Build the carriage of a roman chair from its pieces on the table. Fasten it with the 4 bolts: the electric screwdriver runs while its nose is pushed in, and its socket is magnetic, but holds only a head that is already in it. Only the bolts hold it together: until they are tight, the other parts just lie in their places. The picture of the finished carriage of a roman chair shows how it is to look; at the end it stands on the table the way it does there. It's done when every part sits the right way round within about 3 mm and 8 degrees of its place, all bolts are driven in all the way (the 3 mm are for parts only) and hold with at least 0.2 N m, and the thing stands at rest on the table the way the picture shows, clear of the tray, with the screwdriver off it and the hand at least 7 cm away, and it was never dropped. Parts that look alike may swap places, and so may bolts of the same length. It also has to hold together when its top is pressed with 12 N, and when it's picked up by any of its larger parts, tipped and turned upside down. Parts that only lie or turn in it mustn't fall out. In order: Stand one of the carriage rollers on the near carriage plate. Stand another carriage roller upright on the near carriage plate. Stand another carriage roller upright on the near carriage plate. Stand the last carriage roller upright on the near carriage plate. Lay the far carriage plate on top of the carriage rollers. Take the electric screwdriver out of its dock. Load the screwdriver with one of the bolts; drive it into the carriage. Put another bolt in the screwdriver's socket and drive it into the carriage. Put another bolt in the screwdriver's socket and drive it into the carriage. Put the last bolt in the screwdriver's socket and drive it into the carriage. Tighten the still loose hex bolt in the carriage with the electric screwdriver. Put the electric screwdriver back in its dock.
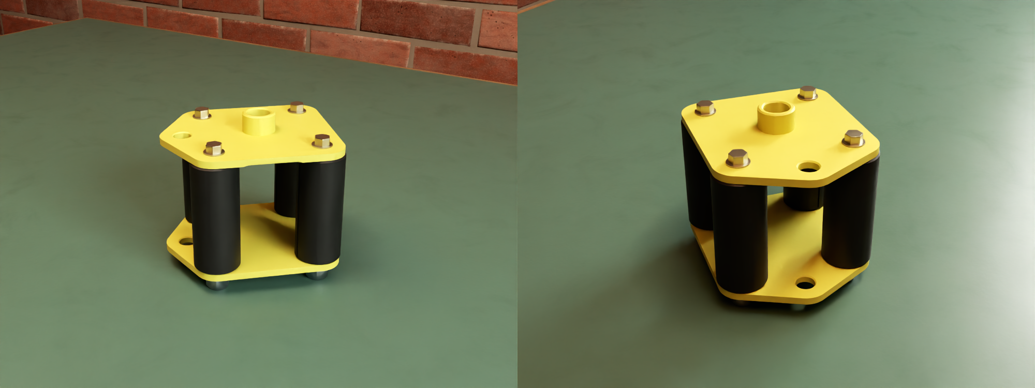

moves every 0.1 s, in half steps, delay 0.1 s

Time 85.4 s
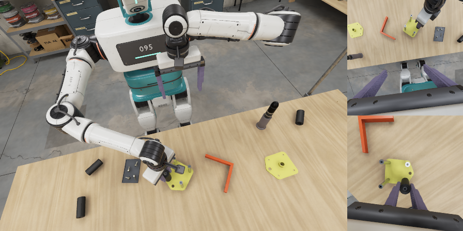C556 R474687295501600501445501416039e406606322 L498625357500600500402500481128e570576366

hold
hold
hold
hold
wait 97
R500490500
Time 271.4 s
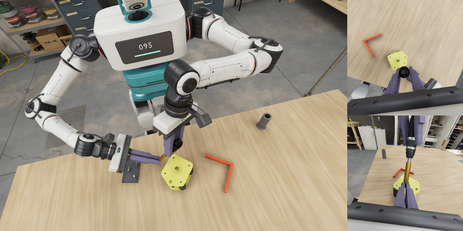C556 R472662302585552494493501400004e353628350 L487632301481595477437470428029e561590355

R501498501
hold
hold
hold
hold
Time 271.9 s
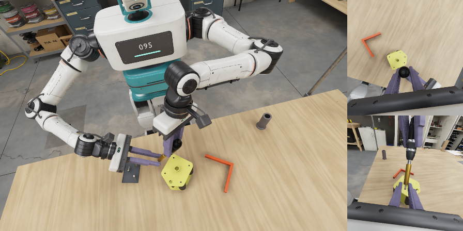C556 R472662302586551494493501400020e353628350 L486633301480595476438469428029e561591355

hold
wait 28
R494496500 L501494501
R476486501 L506478506499500499500
R455482502504502504491 L505472514497498494500
R439492506515510513500 L504496530495496480500
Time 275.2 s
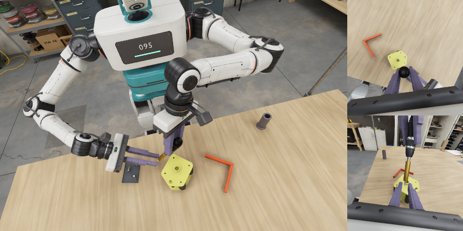C556 R467660303585552494492502400020e349625352 L487629302482595475438470428029e561588355

R433510509528518523500 L503526541491494467500
R442530509538526530500 L499538542489492463500
R449544507540532536500 L496536542491492464500
R450552509539536538500 L498532538492494469500e454470483
R449552510536540538500 L499524531493494476500e463464491
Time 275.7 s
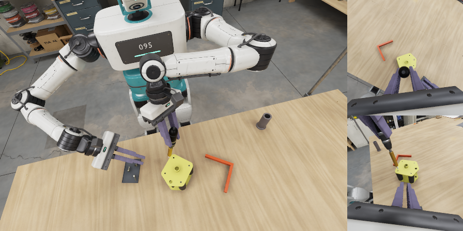C556 R451668305566575496463528411011e346617352 L487638313515593466435483426029e551582351

R449550510533542537500 L501512516
R452548508528542537500 L501504504500500497500
R456542506523540536500
R457538508521540533500
R457536508516540531500 L499498501
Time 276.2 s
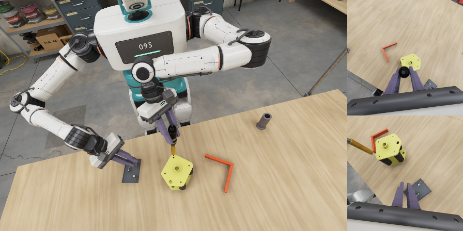C556 R438681308536593498424528441011e350617348 L488640315520591465435486425029e548580351

R456538506515542533500
R453540506512546536500
R456538506509546536500 L500498500
R463532505506538530500
R473524504502528523500
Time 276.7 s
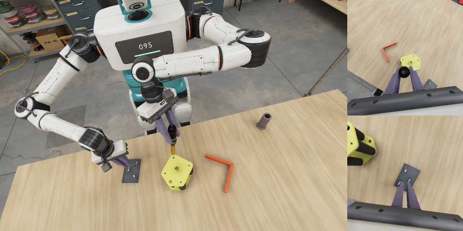C556 R427690310508600500403508476011e355619344 L488640315520591465435486425029e548580351

R487512504500514511500
hold
hold
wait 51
L500500500
L500504497
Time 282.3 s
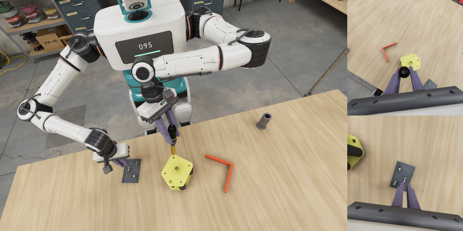C556 R425692310501600500401501485011e357620342 L488640315520591465435486425029e548580351

L500508497
L500510497
L499510499
L500510500
L500508500
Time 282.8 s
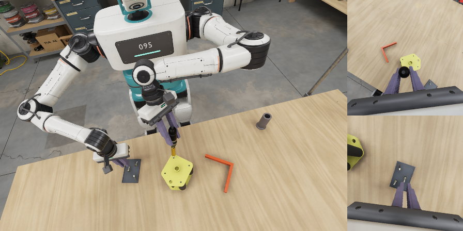C556 R425692310501600500401501485011e357620342 L488642315520591465435486425029e548581351

L500506500
L499506499
L500506500
L500508497
L499510496
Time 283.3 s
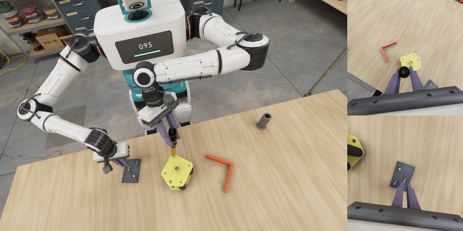C556 R425692311501600500401501485011e357620342 L487644315520591465435486425029e548582350

L497510494503500500500
L496504496504500499500
L496498496503500497500
L494498494504500496500
L494498494504500496500
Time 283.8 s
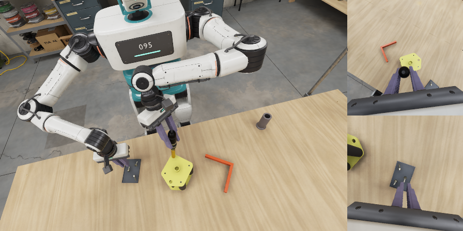C556 R425692311501600500401501485011e357620342 L487646313522592467435489425029e545583349

L494500494504500496500
L493500493506500494500
L493500493506500494500
L495498491504500496500
L493500493504500496500e482488498
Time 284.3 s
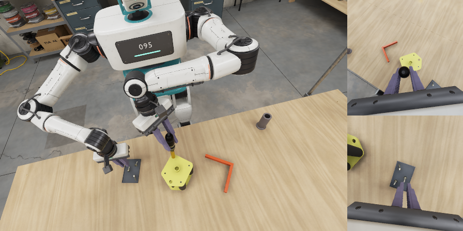C556 R425692310501600500401501485011e357620342 L485646311527592473435496424029e540582348

L494502494503500497500e483482500
L497504497e493484501
L500504500
L499506499
L499508499
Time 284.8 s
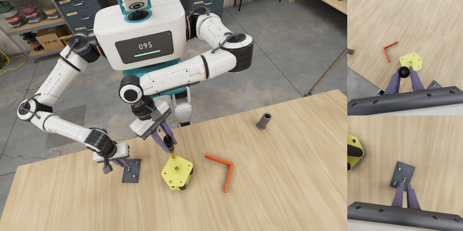C556 R425692311501600500401501485011e357620342 L484647311529592475435500424029e537579348

L499508499
L499508499
hold
L499508499
hold
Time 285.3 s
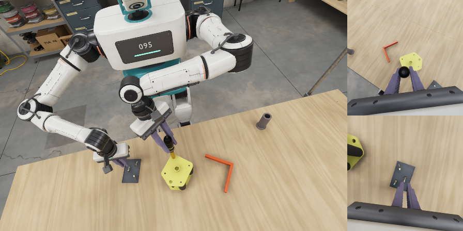C556 R425692311501600500401501485011e357620342 L484647311529592475435500424029e537580348

L499508499
L500510500
hold
hold
L499510499
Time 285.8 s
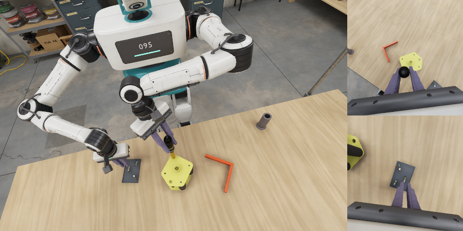C556 R425692311501600500401501485011e357620342 L484648311529592474435499424029e537580348

hold
L499508499
hold
hold
hold
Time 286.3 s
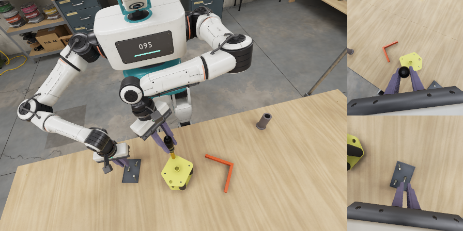C556 R425692311501600500401501485011e357620342 L484648311529592475435500424029e537580348

hold
hold
hold
hold
hold
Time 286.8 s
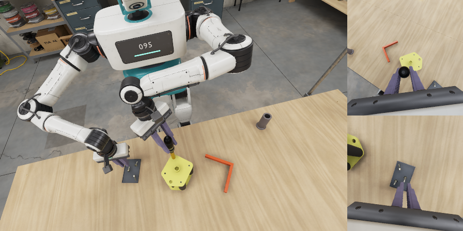C556 R425692311501600500401501485011e357620342 L484648311529592475435500424029e537580348

hold
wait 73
R500508497 L500502500
R502524496 L500492500
R502536496 L499478499500502503500
R503532497 L499458496
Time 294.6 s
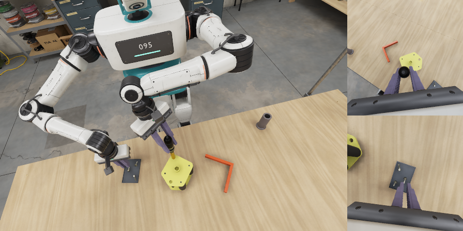C556 R425697310501600500401501485011e358622342 L484646310528593475434499425029e538579348

R501524499 L492450483504506510500
R501518499 L477464453512520521500
R502512496 L465474429516530531500
R503508494 L462480423516530534500
R502508496 L463480427512528533500
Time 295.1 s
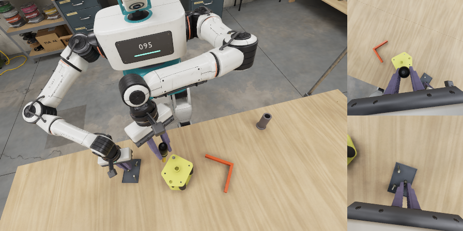C556 R425701309501600500401501485012e359623342 L479637299507598482424494436029e539579348

R501510499 L466482436508526531500
R500510500500500500489 L470484443504524527500
L473486451502520523500
R500502500 L480488464502514517500
L490494481501508510500
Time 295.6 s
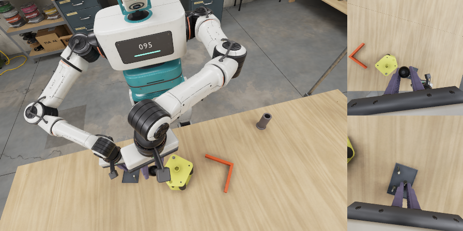C556 R425703309501600500401501485011e360624342 L470633283478597492415476453029e530584346

hold
hold
hold
hold
hold
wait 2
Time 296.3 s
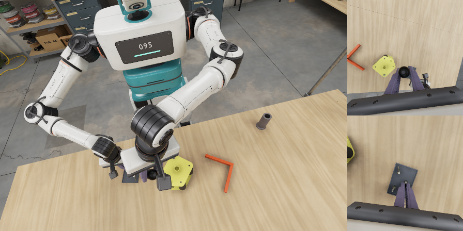C556 R425703309501600500401501485005e360624342 L470633282476597492415475454029e530584346

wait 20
R500484500
R503462500500500497500
R514448495490490487500
R530446485481478474500
R541450477472470465500e454476530 L499498501
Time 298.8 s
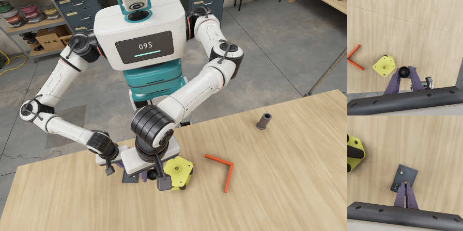C556 R429693307511599493403509477005e355621344 L470633282476597492415475454029e530584346

R547458474467466463500
R549460473461466462500
R549462473458468462500
R547462474457470464500
R546460475455472468500
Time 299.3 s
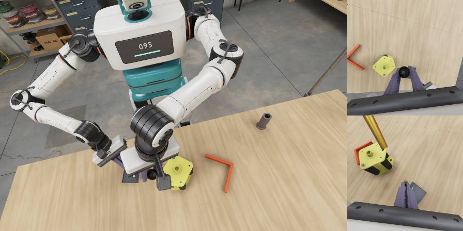C556 R442682299548582468422524443005e344617355 L470633282476597492415475454029e530584346

R541462480457476472500
R537466481459480475500
R537462478457482475500
R540458475452482474500
R536462482455486476500
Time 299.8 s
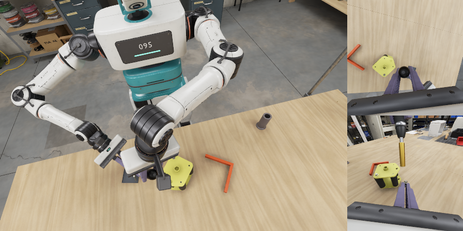C556 R453672293572550452440511421005e341621362 L470633282476597492415475454029e530584346

R527468488464490482500
R514480492478494488500
hold
R501500499
hold
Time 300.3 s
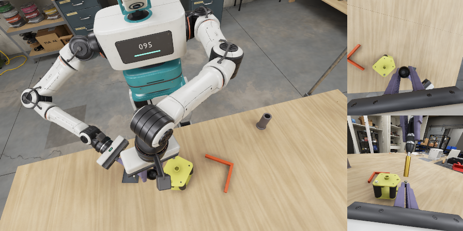C556 R456667291579534448445501417005e342627365 L470633282476597492415475454029e530584346

hold
hold
hold
hold
R500500500499500501500
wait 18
R500496500
R500492503
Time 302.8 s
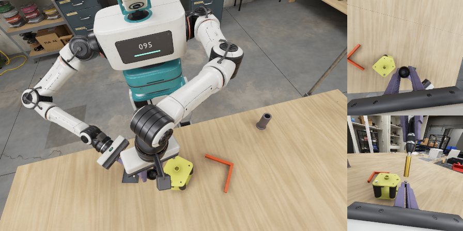C556 R457667291578534448444501417005e342627365 L470633282476597492415475454029e530584346

R500488503e498502504
R503486503
R506486503501500501500
R503486500
R501490499e501504501
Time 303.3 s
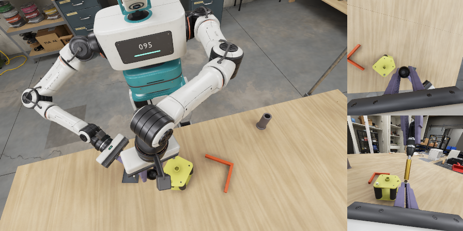C556 R457664291578535448444501417005e342626365 L470633282476597492415475454029e530584346

R503490497
R506490497
R507488496
R507488496
R509488497
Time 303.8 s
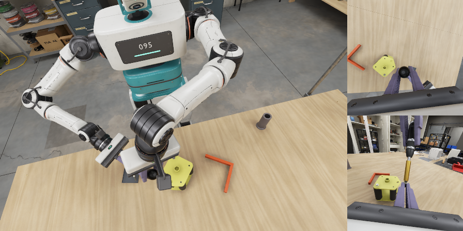C556 R458663291578536448444501417005e342627364 L470632282476597492415475454029e530584346

R510490496
R509490495
R509490495499500499500 L496504501500500500500
R506490497504500504500
R503488500507498510500
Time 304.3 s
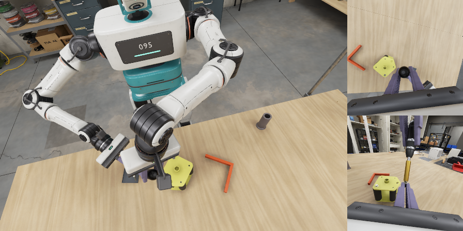C556 R458663290577537448444501417005e343628364 L471632282477597491415476454029e530583346

R503488500507498513500
R503488500507500513500
R503486500507500510500
R503486500505498509500
R503488500504498507500
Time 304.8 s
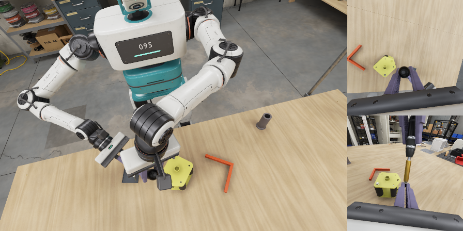C556 R458662290571552453444502417005e344622358 L471631282477597491415475454029e530583346

R501492501503500506500
R503492500501500501500
hold
R504494499496500493500
R503496500495500491500
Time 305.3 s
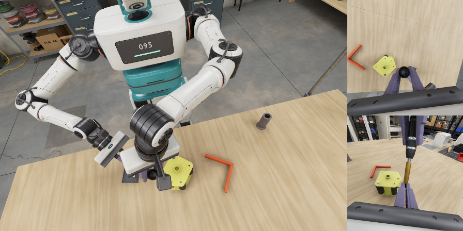C556 R458662291569556454444501417004e345622356 L471632282477597492415476454029e530583346

hold
hold
hold
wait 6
R503496497497498497516
R501496499
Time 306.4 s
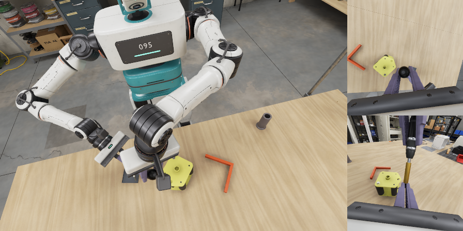C556 R458662291571553453444501417004e344622358 L470632282477597492415476454029e530583346

R500498500
hold
R500498500
R499498499500502500500
hold
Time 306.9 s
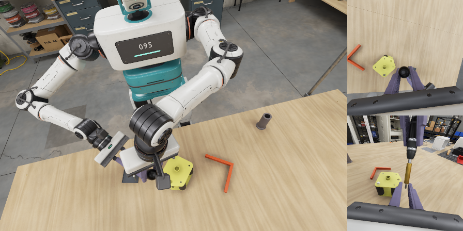C556 R458661291572552453445501417020e344622358 L470633282477597492415476454029e530584346

hold
hold
hold
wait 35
R490494507 L501488501
R476484518 L507474502
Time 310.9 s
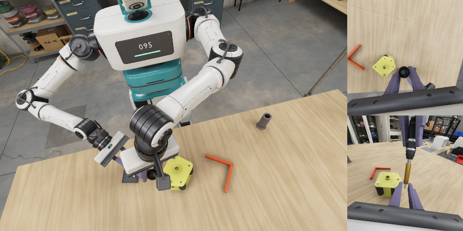C556 R458662291571552453444501417020e343622359 L470632282477597492415476454029e530583346

R458474529503500503500 L517478503496500490500
R443468538508500509500 L528498503492500477500
R428474547517500520500 L538520502488498464500
R418486554525502534500 L545532501485498459500
R414492560530502540500 L542534501485498459500
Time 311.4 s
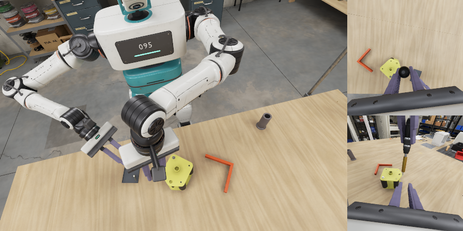C556 R445656299567560456443502418020e335610366 L476631283493599486412487455029e530580347

R412492565532502542500 L537532501487498463500
R415488562530502540500 L530526502488498467500
R420488558529502539500 L527520502489500471500
R427488551526502536500 L518510502493500481500
R434488544523502533500
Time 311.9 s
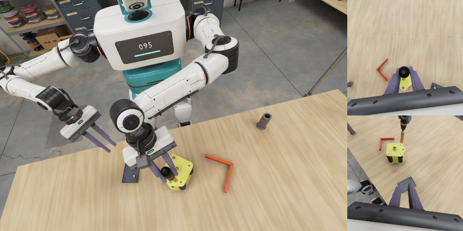C556 R420652317535591477440503420020e332601369 L486640283528592472412512454029e527579347

R434488547523504533500
R427486554525504537500 L500500500500500500500
R431486550522502534500
R444488537518502527500
R463492522514502517500
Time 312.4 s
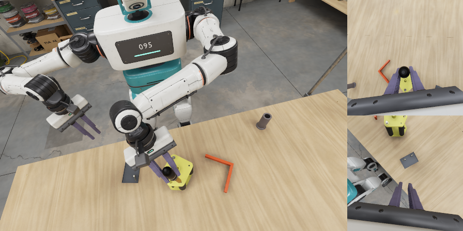C556 R402648330506600496438501422020e334600366 L487640283529592472413513453029e527579347

R484496510
hold
hold
hold
hold
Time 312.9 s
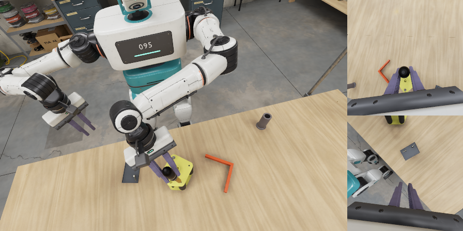C556 R399648332501600501437501422020e334600365 L487641283529592472413513453029e527579347

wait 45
L500502500
L500508500
L500510500
L500508500
L499508501
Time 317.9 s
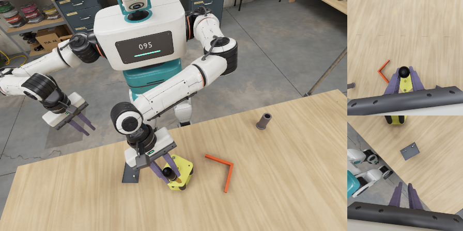C556 R399648332501600501437501422020e334600365 L487642283529592472413513453029e527580346

L500508503
L501506501
L501504499
L501506499
L503508500
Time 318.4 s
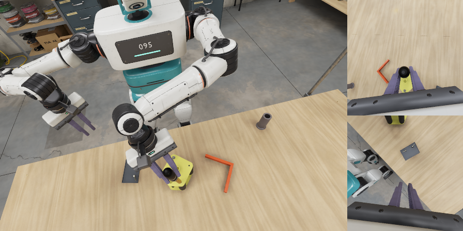C556 R399648333501600501437501422020e334600365 L487644283529592472413513453029e527581346

L506510503
L507510504
L510510504500500503500
L510510504497500506500
L510500504496500507500
